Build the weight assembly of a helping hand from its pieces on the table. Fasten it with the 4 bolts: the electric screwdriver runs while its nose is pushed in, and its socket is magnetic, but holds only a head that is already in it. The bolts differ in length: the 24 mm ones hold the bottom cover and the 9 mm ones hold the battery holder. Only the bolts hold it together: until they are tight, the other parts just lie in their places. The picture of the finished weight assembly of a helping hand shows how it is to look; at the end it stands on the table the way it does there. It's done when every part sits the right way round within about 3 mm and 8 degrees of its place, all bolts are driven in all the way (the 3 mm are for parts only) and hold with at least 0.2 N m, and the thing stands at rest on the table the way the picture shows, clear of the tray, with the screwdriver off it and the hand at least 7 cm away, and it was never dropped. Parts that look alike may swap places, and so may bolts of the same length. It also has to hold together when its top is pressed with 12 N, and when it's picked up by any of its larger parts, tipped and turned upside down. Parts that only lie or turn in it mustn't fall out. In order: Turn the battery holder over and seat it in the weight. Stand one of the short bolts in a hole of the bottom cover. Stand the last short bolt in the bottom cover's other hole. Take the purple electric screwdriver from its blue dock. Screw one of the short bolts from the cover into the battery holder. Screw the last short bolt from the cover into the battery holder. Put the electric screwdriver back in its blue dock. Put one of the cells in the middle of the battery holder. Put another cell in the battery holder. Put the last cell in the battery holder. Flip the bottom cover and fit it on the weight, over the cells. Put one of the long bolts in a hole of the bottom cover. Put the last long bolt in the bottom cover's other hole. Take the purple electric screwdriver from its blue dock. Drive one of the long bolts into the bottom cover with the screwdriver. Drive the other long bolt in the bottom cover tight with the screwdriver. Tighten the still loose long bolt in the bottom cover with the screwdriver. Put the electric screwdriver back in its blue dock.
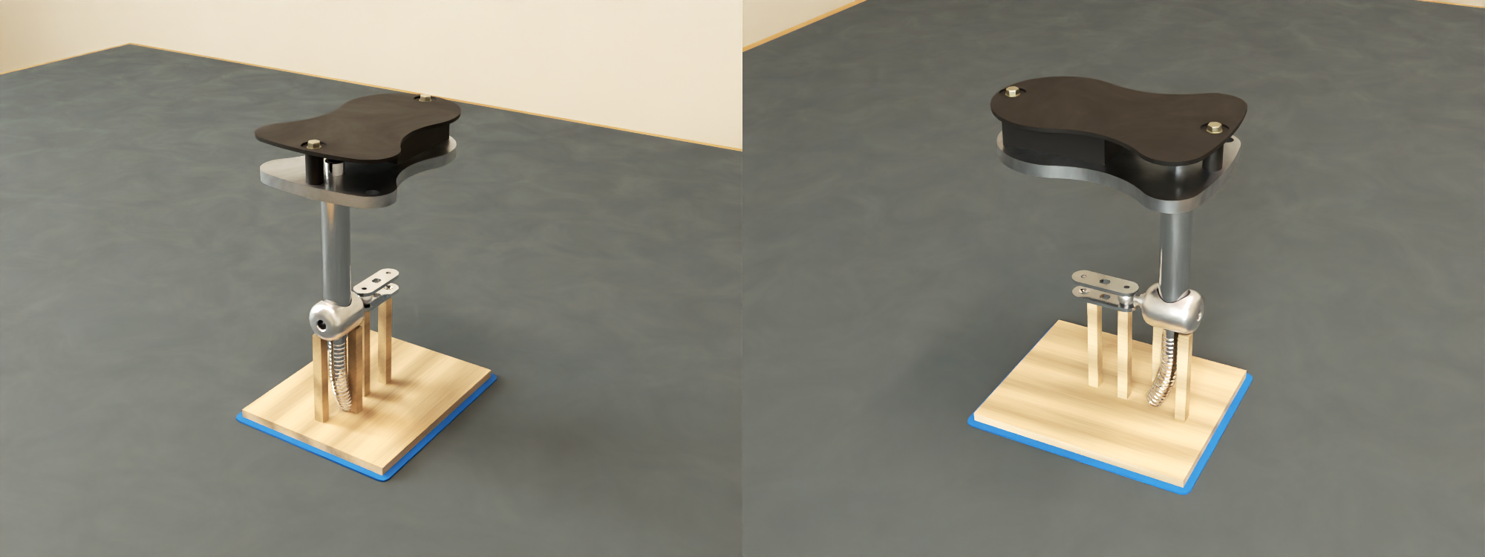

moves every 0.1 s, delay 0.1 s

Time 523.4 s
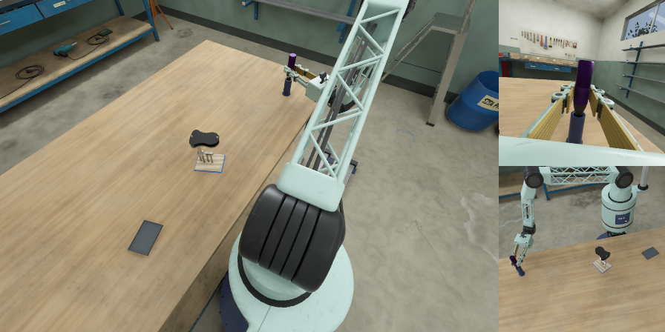C554 R549665525438500578578501562035e584555425

R499459500
R500456499
R500457500
R501463500
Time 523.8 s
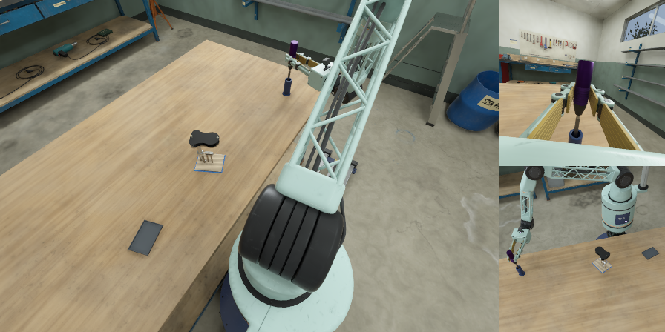C554 R549649525438501579579501562035e582541421

R500471500
R500483500
hold
hold
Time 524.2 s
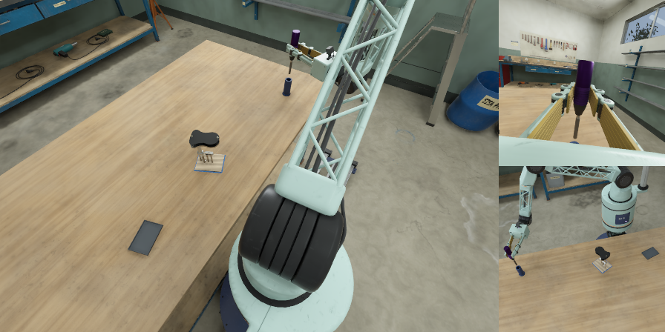C554 R549639525438501578578501562035e580530417

hold
hold
hold
hold
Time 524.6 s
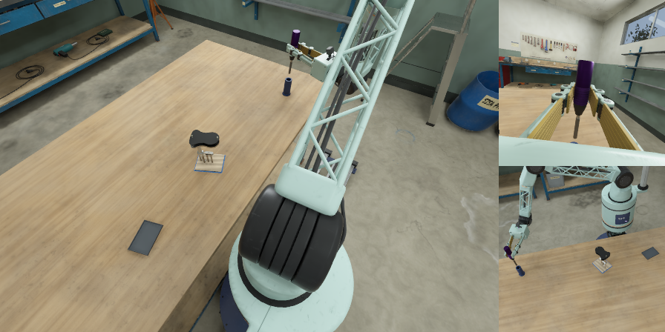C554 R549639525438501578578501562035e580531418

hold
hold
hold
hold
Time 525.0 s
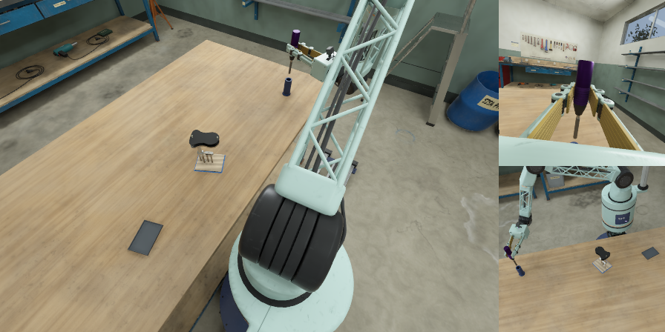C554 R549639525438501578578501562035e580531418

hold
hold
hold
hold
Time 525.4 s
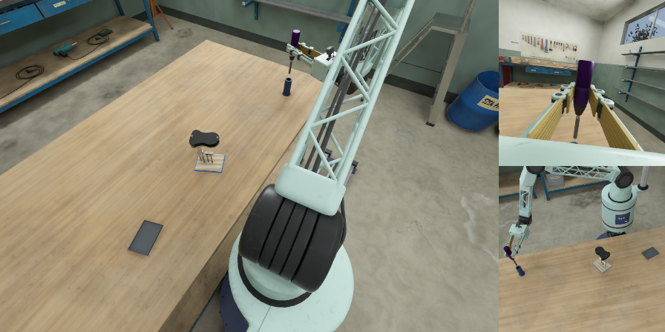C554 R549639525438501578578501562035e580531418

hold
hold
hold
hold
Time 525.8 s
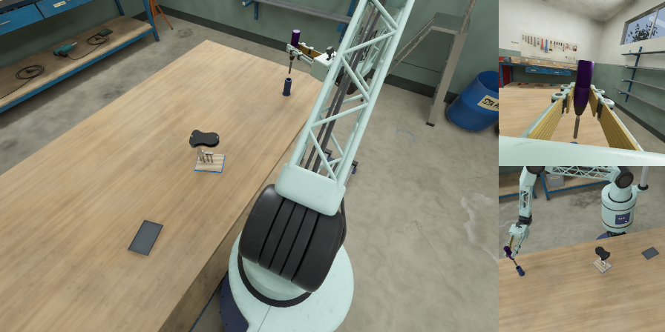C554 R549639525438501578578501562035e580531418

hold
hold
hold
hold
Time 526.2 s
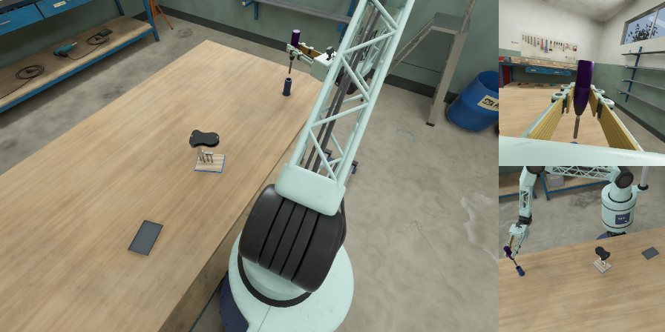C554 R549639525438501578578501562035e580531418

hold
hold
hold
hold
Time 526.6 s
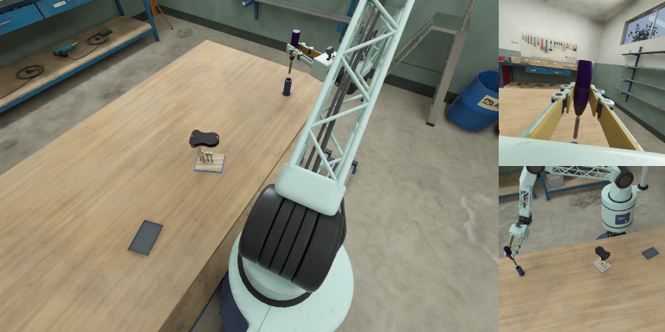C554 R549639525438501578578501562035e580531418

hold
hold
hold
hold
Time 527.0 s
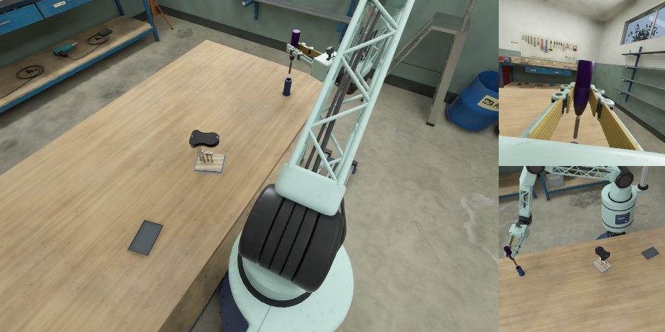C554 R549639525438501578578501562035e580531418

hold
hold
hold
hold
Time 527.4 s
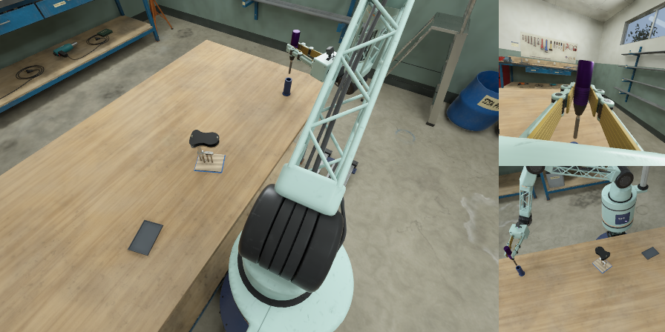C554 R549639525438501578578501562035e580531418

hold
hold
hold
hold
